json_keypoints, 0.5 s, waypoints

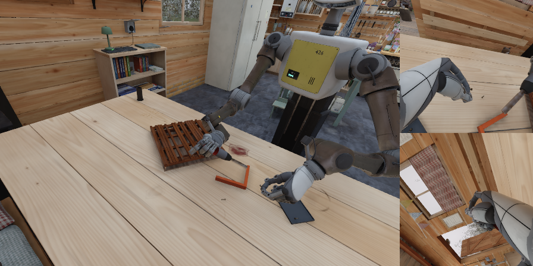R 794 130 271, 25 57 78, 89 17 -42, 0, tips 25 82 121, 26 85 102, 6 45 77, -12 37 71. L 679 294 131, 30 -65 -70, -84 -52 13, 0, tips 19 -47 121, 19 -57 124, 7 -48 69, -11 -46 61. Base. Camera 1104 475 605, -50 -65 -57, -83 55 9
{"right": {"points": [764.1, 61.3, 177.8, 785.5, 128.5, 275.4, 803.3, 131.9, 267.1], "thumb": [24.9, 81.7, 120.7], "index": [25.6, 84.5, 101.7], "middle": [5.7, 44.6, 76.9], "ring": [-11.9, 37.0, 70.5]}, "left": {"points": [643.2, 372.0, 214.3, 670.6, 288.3, 132.2, 687.5, 298.8, 129.7], "thumb": [19.1, -46.9, 121.3], "index": [19.5, -57.3, 124.0], "middle": [7.2, -48.2, 68.5], "ring": [-10.6, -45.8, 61.4]}, "base": [0.0, 0.0, 0.000]}

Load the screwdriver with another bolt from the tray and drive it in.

{"right": {"points": [760.7, 63.9, 176.0, 781.9, 131.2, 273.6, 800.2, 134.7, 265.0], "thumb": [28.2, 96.1, 108.9], "index": [25.3, 78.0, 100.3], "middle": [5.6, 45.7, 73.0], "ring": [-12.5, 39.8, 66.7]}, "left": {"points": [645.6, 370.6, 217.3, 674.4, 287.3, 135.2, 691.1, 298.0, 132.6], "thumb": [19.1, -50.5, 120.2], "index": [20.5, -52.3, 121.0], "middle": [7.2, -48.4, 69.2], "ring": [-10.6, -45.8, 61.3]}}
